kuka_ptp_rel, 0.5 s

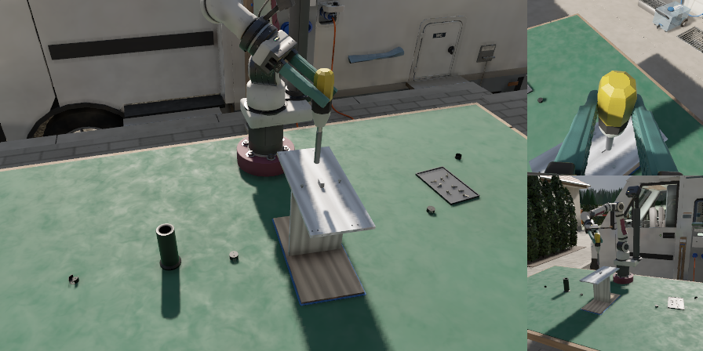R joints 31 2 107 36 85 55, 405 -6 399, 56 63 -54, 75 -66 0, 33. Camera 1079 -308 745, -78 22 -58, 27 96 0

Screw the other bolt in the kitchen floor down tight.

PTP_REL {A1 -9.15, A2 1.61, A3 3.82, A4 5.55, A5 -7.22, A6 -0.71}
GRIP(0.4)
